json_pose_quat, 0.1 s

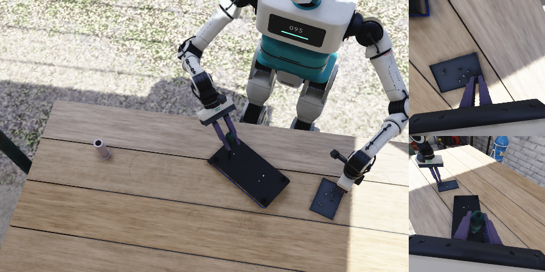R 550 -75 219, 39 61 -70, 84 -54 0, 31. L 476 359 32, 0 1 -100, -98 20 0, 10. Base. Camera 1207 166 1661, -40 -22 -89, -41 91 -4
{"right": {"position": [0.550, -0.075, 0.219], "rotation": [0.188, -0.809, -0.440, -0.342], "gripper": 0.031}, "left": {"position": [0.476, 0.359, 0.032], "rotation": [0.002, -0.634, 0.773, 0.002], "gripper": 0.010}, "base": [0.000, 0.000, 0.000]}

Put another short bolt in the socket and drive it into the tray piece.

{"right": {"position": [0.549, -0.074, 0.220], "rotation": [0.189, -0.808, -0.441, -0.341], "gripper": 0.021}, "left": {"position": [0.475, 0.358, 0.032]}}
